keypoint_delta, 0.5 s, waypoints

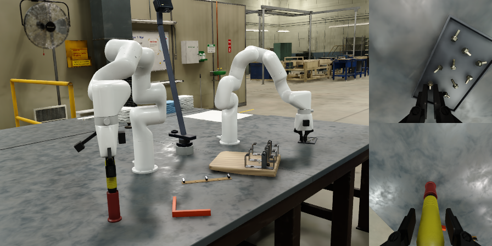R -260 353 1084, 0 100 0, -24 0 97, 55. L 699 510 2005, 0 100 0, 100 0 -4, 11. Camera 538, -1 19 98, 100 4 0

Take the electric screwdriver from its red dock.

R500507501500499499500499499 L500501500490500500511500500
